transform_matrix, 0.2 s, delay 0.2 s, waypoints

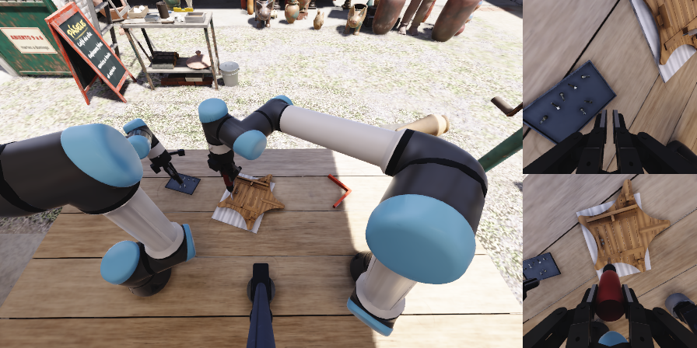R 353 123 247, 0 0 -100, -57 -82 0, 34. L 441 375 89, -24 -34 -91, -76 -52 40, 8. Camera -87 -1 855, 59 0 -81, -1 -100 0
right matrix: 0.819 -0.574 -0.004 0.353 -0.574 -0.819 0.004 0.123 -0.006 -0.001 -1.000 0.247; gripper: 0.034
left matrix: 0.609 -0.757 -0.239 0.441 -0.782 -0.521 -0.343 0.375 0.135 0.395 -0.909 0.089; gripper: 0.008

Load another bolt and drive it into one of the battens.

right matrix: 0.819 -0.573 -0.004 0.353 -0.573 -0.819 0.001 0.123 -0.004 0.001 -1.000 0.249; gripper: 0.000
left matrix: 0.767 -0.629 -0.131 0.446 -0.642 -0.744 -0.185 0.395 0.019 0.226 -0.974 0.080; gripper: 0.009
